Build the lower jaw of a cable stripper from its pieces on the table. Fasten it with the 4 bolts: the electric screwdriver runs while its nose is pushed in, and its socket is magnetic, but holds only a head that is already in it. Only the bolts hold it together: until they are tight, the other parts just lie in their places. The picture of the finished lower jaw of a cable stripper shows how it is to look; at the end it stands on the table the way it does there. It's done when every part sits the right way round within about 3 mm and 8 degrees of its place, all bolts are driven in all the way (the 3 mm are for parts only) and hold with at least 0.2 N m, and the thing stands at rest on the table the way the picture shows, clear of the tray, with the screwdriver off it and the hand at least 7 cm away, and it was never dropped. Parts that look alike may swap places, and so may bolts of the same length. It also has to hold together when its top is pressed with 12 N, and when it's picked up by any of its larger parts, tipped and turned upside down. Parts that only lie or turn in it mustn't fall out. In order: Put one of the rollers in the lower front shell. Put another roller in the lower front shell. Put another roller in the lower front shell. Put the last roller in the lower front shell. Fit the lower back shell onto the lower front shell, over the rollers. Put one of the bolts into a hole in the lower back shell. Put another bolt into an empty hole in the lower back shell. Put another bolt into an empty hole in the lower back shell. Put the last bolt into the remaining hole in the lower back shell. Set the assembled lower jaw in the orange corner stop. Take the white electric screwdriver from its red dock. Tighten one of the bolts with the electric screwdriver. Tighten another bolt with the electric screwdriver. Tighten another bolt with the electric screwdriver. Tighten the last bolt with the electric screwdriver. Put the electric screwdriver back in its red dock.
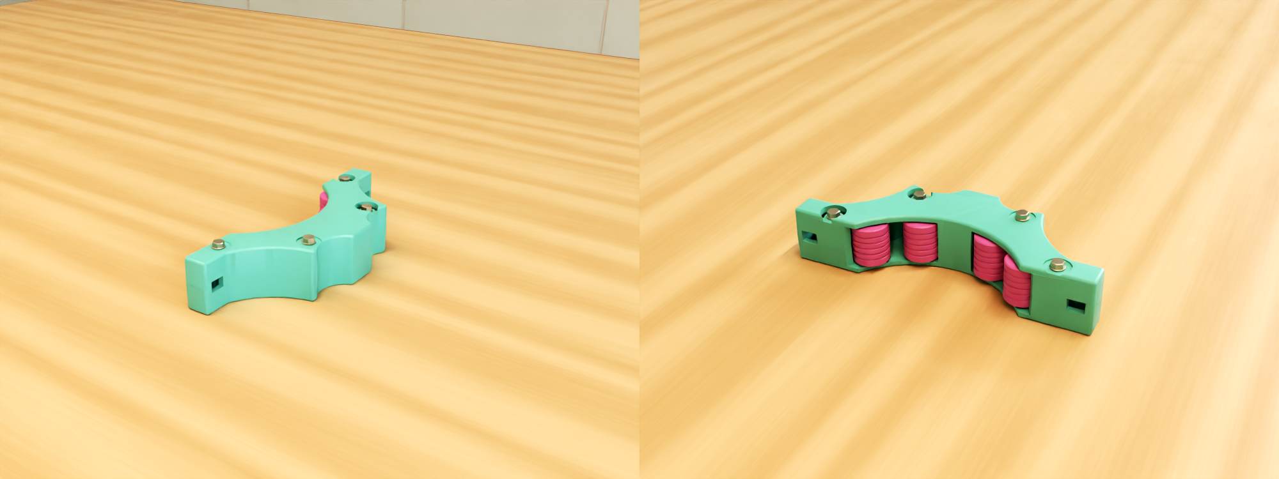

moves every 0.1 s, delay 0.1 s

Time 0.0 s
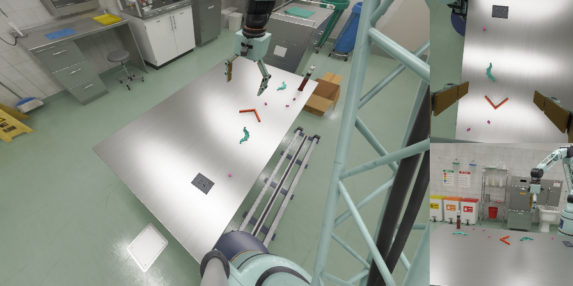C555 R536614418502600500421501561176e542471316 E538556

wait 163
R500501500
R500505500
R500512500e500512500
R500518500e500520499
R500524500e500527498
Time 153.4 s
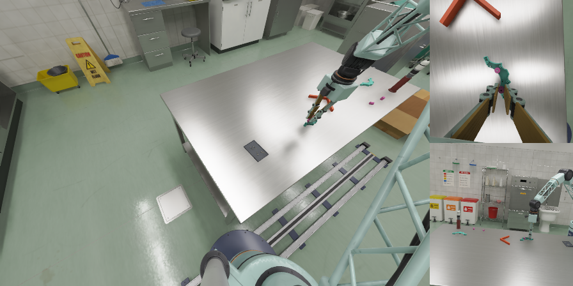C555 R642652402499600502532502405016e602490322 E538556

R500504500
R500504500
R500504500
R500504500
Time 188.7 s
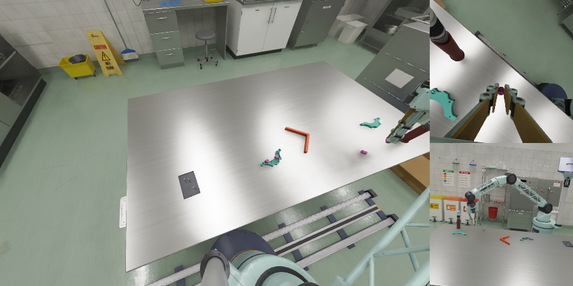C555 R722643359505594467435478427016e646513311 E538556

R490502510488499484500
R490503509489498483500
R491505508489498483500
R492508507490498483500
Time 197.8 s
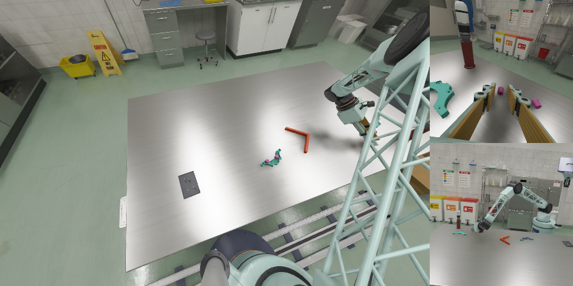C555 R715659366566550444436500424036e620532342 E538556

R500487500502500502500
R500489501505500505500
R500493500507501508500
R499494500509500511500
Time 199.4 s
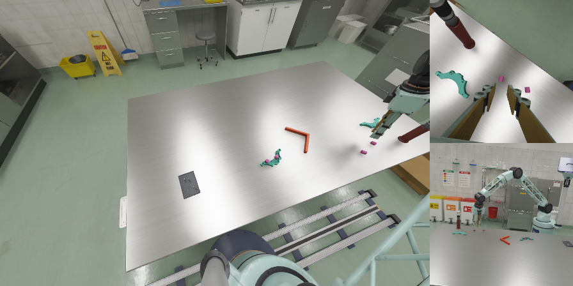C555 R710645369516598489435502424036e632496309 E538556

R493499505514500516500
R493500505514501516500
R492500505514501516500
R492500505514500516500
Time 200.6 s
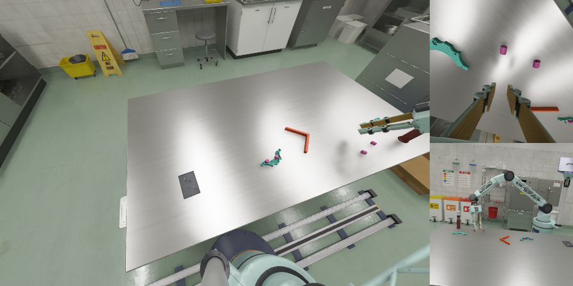C555 R700647376457580541434502425036e658506290 E538556

R496507502514500516500
R497507502513500515500
R498507501512501513500
R499507501510501511500
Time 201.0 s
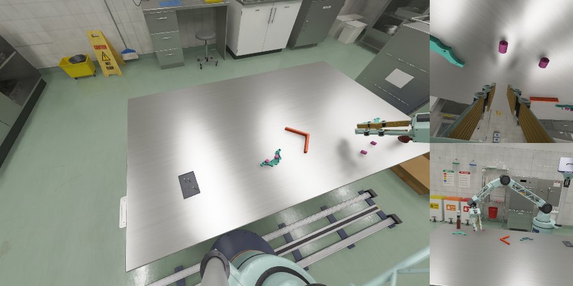C555 R698649377442562553434502425036e669519287 E538556

R500507500508500509500
R500508500505500506500
R499508500
R499504500
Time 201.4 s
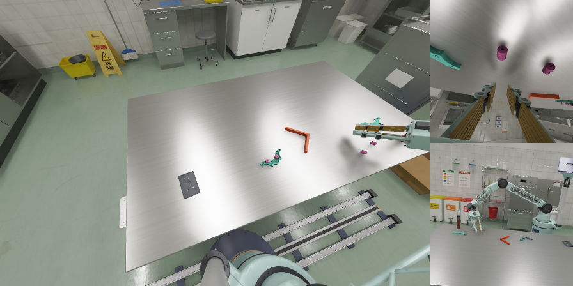C555 R698652377437552558433502426036e676529286 E538556

hold
hold
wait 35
R501499500
R502493498
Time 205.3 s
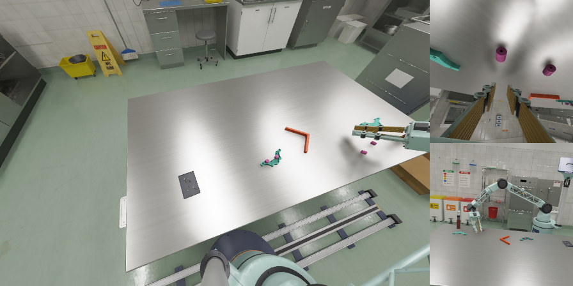C555 R698653377437551558433502426036e676530286 E538556

R506488495
R514487490
R523490484500501500500
R532494478
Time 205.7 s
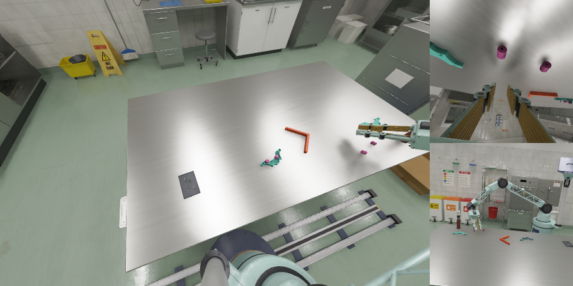C555 R701649375437551558433502426036e677529284 E538556

R535499474
R535508475
R531514478501501501500
R521522486
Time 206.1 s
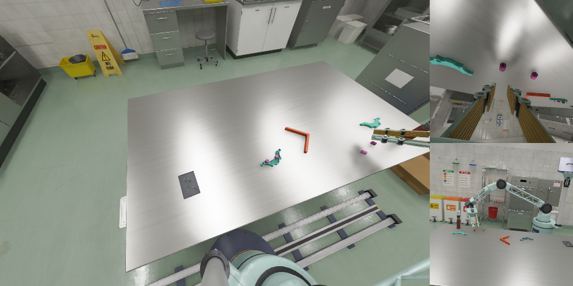C555 R713648366437551559432502426036e683534276 E538556

R510525493501501500500
R502521499
R501514499
R500507500
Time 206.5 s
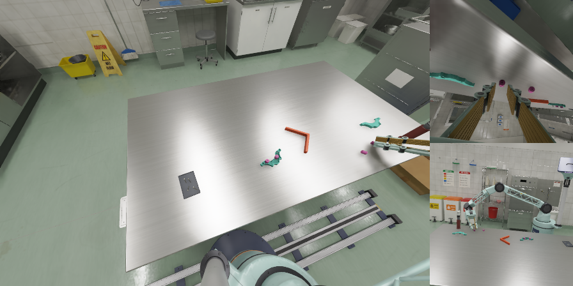C555 R721658361437550560432502427036e688544274 E538556

hold
R500501500499501499464
R500501500
R500501500500500500500
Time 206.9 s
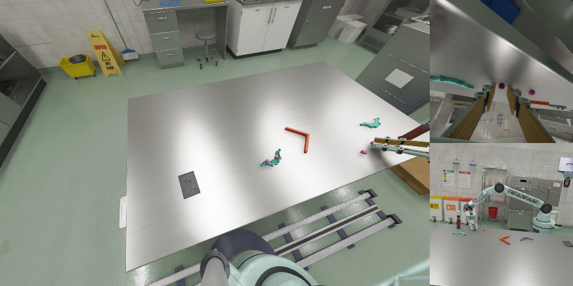C555 R721659361438550560432502427036e689545274 E538556

hold
hold
hold
hold
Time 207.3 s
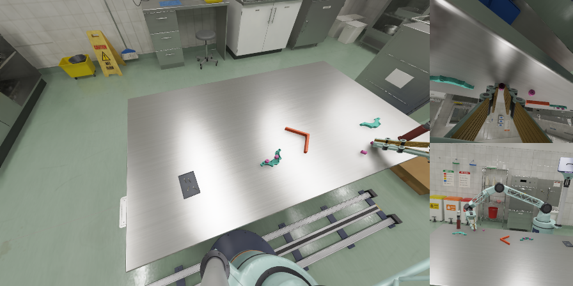C555 R721659360438550560431502427016e689545274 E538556

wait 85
R500498500
R500492500
R499484500499500498500
R496476500496499496500
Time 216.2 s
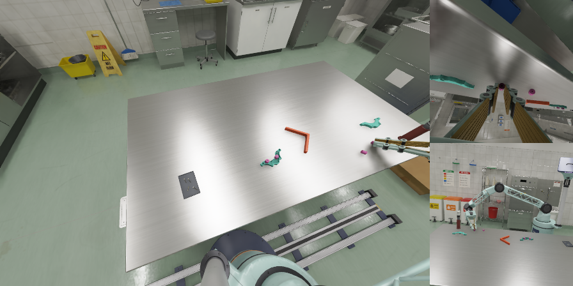C555 R721658361438550560431502427016e688544273 E538556

R490471500494498494500
R478472500493497493500
R466476501492497491500
R456482502490496490500
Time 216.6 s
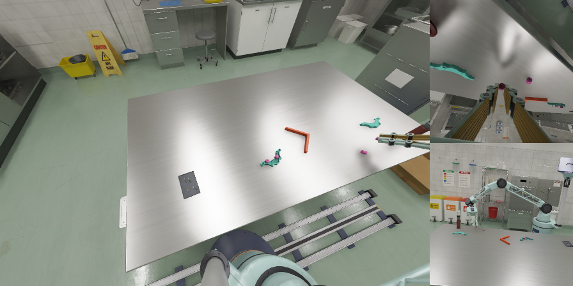C555 R716647360441558556432503427016e681528274 E538556

R452486500489496490500
R450490500489496490500
R448493501490496490500
R448497501490496490500
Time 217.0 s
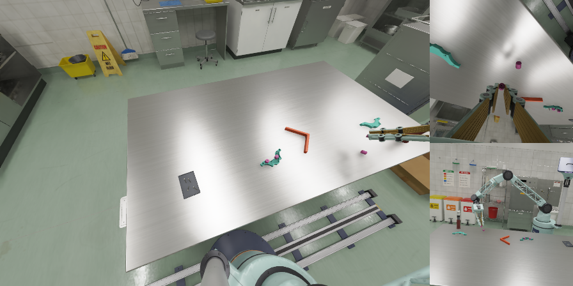C555 R699642361448570548434503425016e663503278 E538556

R448499501489495490500
R448499501490496490500
R449500501490496489500
R450500500491496489500
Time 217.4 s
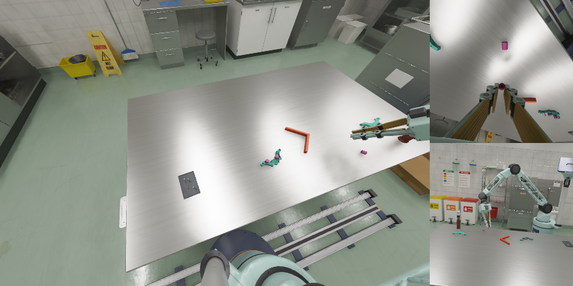C555 R674640361459584535439503421016e643485283 E538556

R449499501491497490500
R449499501491497490500
R448499501491497490500
R449499501491497489500
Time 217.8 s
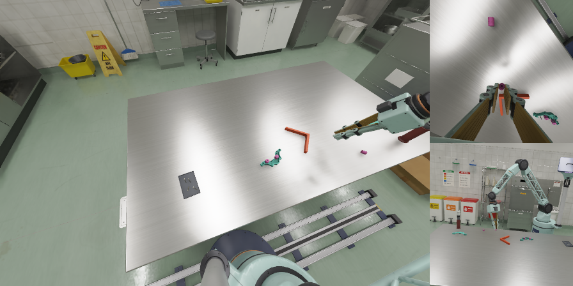C555 R652640361473593524442504418016e621473287 E538556

R449498501491497489500
R449499501492497490500
R449500502492497490500
R449500501492497490500
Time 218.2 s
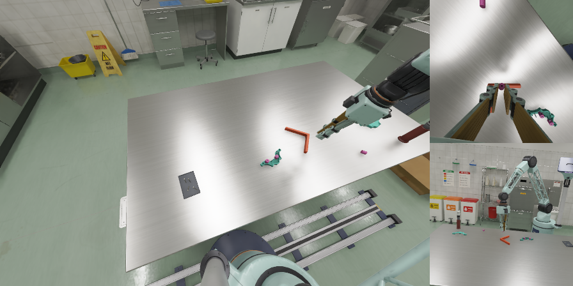C555 R630640362488599512446503416016e600465291 E538556

R448500501492497490500
R450500501493498490500
R451500501493498490500
R452501501493498491500
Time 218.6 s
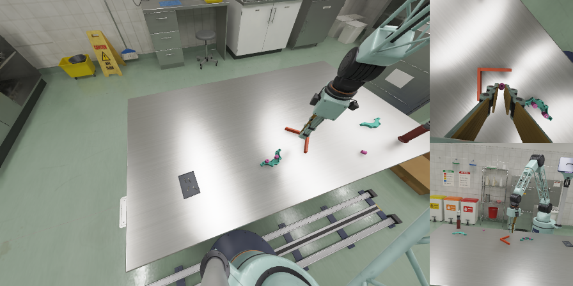C555 R608640362504600501450503414016e579461296 E538556

R451501500493498491500
R451502500493498490500
R451504500494497490500
R452507501494497490500
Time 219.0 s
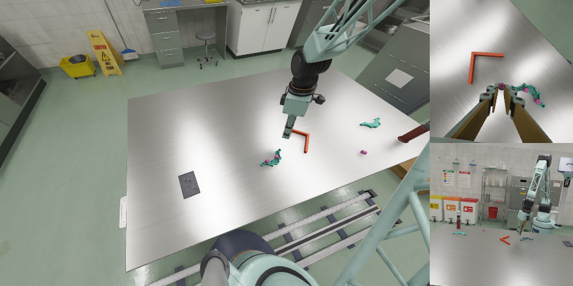C555 R586640363520598492453503412016e560462302 E538556

R452510501493498490500
R455515501493498491500
R461519501495498491500
R473522500496499493500
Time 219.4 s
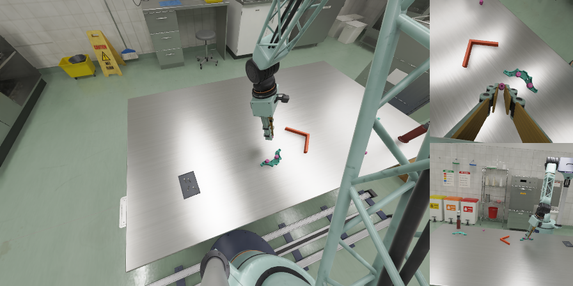C555 R566644363536592485457502410016e540468312 E538556

R484524500497499494500
R494521500498499497500
R498515499499499499500
R501507500
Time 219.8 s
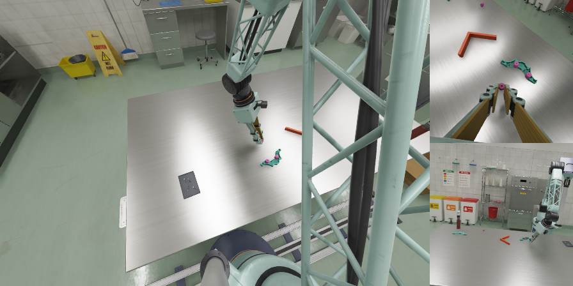C555 R557654363545587480459501409016e529478322 E538556

hold
R500500500500500500500
hold
hold
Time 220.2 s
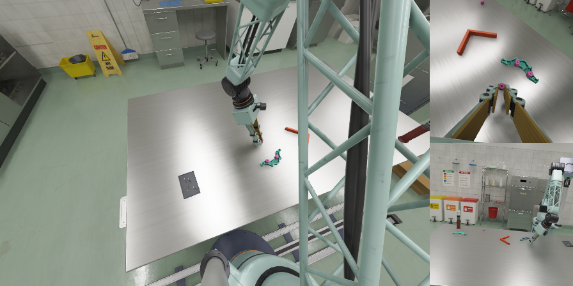C555 R557656363545587481459501409016e529480324 E538556

hold
hold
R500501499
R501503499
R501504500
